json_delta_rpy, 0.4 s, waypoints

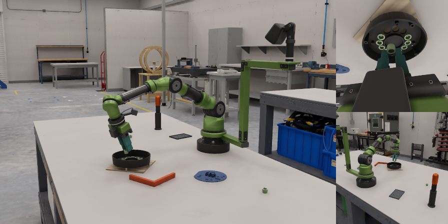R 490 95 91, -35 -13 -93, 35 -94 0, 19. Camera 932 1552 513, -39 -90 -17, -92 40 0

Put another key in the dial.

{"arm": {"position": {"x": 5.5, "y": 7.2, "z": -31.9}, "rotation": {"roll": 0.1, "pitch": -0.1, "yaw": 0.4}, "grip": 0.11}}
